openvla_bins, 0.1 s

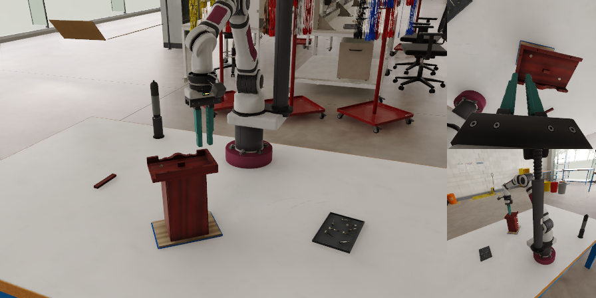R -48 -21 1034, 1 91 41, -91 18 -37, 16. Camera 649, -2 -91 -41

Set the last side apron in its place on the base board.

116 124 138 129 107 120 67
